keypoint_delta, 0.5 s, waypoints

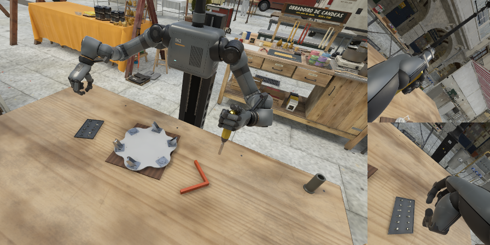R -432 484 760, 1 100 0, -46 0 -89, 2, tips 17 33 108, 25 60 109, 6 44 75, -13 40 67. L 154 346 511, -96 -13 25, 24 10 97, 0, tips 69 -94 79, 25 -49 81, 6 -44 77, -13 -42 73. Camera 690, 7 63 77, 99 -11 0

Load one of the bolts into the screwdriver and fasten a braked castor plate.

R500500500502501505498501497t500500499i500500500m500500500r500500500 L395499502519501542512501545t498499500i500500496m500500495r500500495
